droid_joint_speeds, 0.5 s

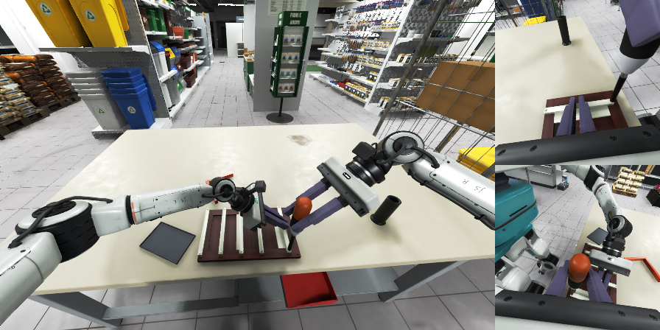R joints 50 61 -44 111 -62 78 -58, 382 -132 190, -13 75 -65, 98 18 1, 36. L joints 69 15 -91 79 -77 39 -44, 466 -151 38, -3 -74 -67, -100 3 0, 8. Torso joints 315. Base. Head -4 38. Camera 156 -6 537, 79 -6 -61, -7 -100 0

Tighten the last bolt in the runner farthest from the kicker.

[0.01, -0.02, -0.01, -0.02, -0.01, 0.00, 0.00, 0.80, 0.00, 0.00, 0.00, 0.00, 0.00, 0.00, 0.00, 0.93, 0.000, 0.000, 0.000, 0.000, 0.00, 0.00]
